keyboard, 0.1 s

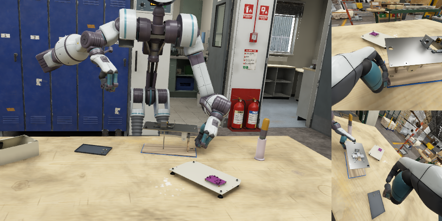R -249 258 1343, 0 100 0, 65 0 -76, 0, tips 24 46 133, 27 71 136, 9 54 92. L 182 508 1368, -51 86 1, -8 -6 99, 0, tips 25 -50 130, 28 -68 132, 8 -54 89. Base. Camera 532, 2 24 97, 100 -6 0

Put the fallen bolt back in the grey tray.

L> a5 f3 q1 thumb -1 6 3 index -1 -6 4 middle 0 0 6
